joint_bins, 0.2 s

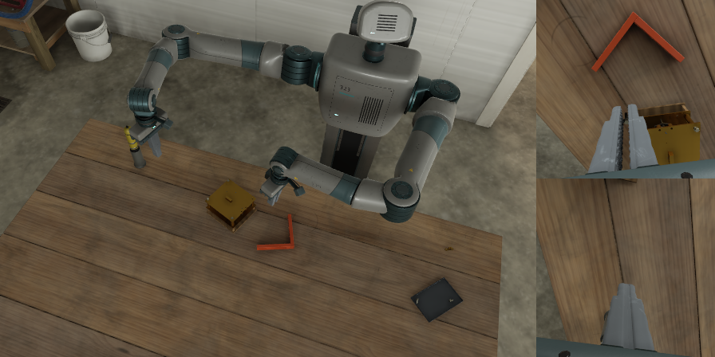R joints 102 89 -93 103 -88 98 -59, 442 -623 216, 0 0 -100, 95 -30 0, 0. L joints 90 -4 -93 97 92 -79 -10, 452 -193 152, -6 -13 -99, 93 -36 -1, 8. Torso joints 668. Base. Camera 1239 27 1468, -54 -17 -82, -32 95 2

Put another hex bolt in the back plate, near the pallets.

128 128 128 128 128 128 128 1 119 120 130 117 123 138 125 0 129 128 128 128
